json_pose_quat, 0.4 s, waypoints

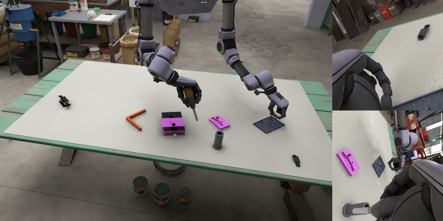R 438 -141 237, 46 22 -86, -27 96 10, 26, tips 15 25 124, 22 67 126, 5 66 125, -12 59 122, -31 61 109. L 480 348 66, 12 5 -99, -91 -40 -13, 0, tips 16 -41 107, 21 -52 108, 5 -44 64, -12 -42 57, -28 -40 52. Base. Camera 1247 -551 827, -77 28 -58, 33 94 1
{"right": {"position": [0.438, -0.141, 0.237], "rotation": [0.248, -0.121, 0.958, 0.081], "gripper": 0.026, "thumb": [0.015, 0.025, 0.124], "index": [0.022, 0.067, 0.126], "middle": [0.005, 0.066, 0.125], "ring": [-0.012, 0.059, 0.122], "little": [-0.031, 0.061, 0.109]}, "left": {"position": [0.480, 0.348, 0.066], "rotation": [0.056, -0.835, 0.546, -0.037], "gripper": 0.000, "thumb": [0.016, -0.041, 0.107], "index": [0.021, -0.052, 0.108], "middle": [0.005, -0.044, 0.064], "ring": [-0.012, -0.042, 0.057], "little": [-0.028, -0.040, 0.052]}, "base": [0.000, 0.000, 0.000]}

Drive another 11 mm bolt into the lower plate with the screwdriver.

{"right": {"position": [0.438, -0.141, 0.238], "gripper": 0.011, "thumb": [0.020, 0.065, 0.108], "index": [0.020, 0.041, 0.115], "middle": [0.005, 0.053, 0.118], "little": [-0.032, 0.062, 0.109]}, "left": {"position": [0.480, 0.347, 0.066], "thumb": [0.016, -0.043, 0.106], "index": [0.021, -0.051, 0.108], "middle": [0.005, -0.044, 0.065], "ring": [-0.011, -0.041, 0.058], "little": [-0.027, -0.039, 0.053]}, "base": [0.007, 0.005, -0.078]}
